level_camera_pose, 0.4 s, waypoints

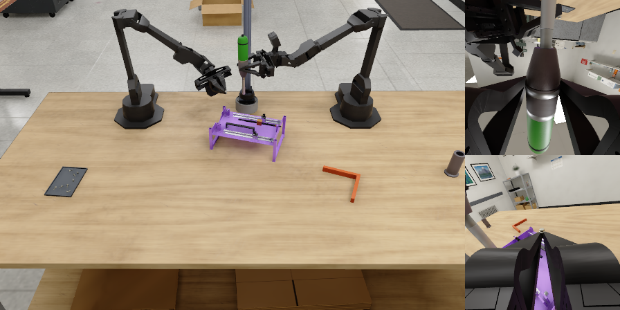R -35 752 1310, 51 21 -83, -86 19 -48, 2. L 27 659 1336, -97 -1 -24, 24 0 -97, 36. Camera 956, -1 63 78, 100 1 0
R491688578551521417414519452002 L507665584403499476524500403036

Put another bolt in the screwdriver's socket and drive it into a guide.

R499696591569521431429502430000 L507665584403499476524500403026
